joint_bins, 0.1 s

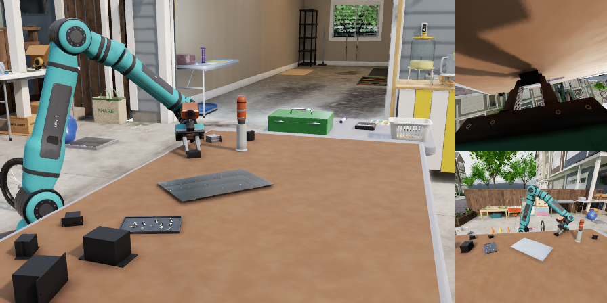R joints -52 11 117 -48 86 135, 522 325 24, 37 -74 -56, 89 45 0, 34. Camera 1116 -1372 475, -25 94 -25, 97 26 0

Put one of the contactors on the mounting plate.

128 128 128 128 129 127 56
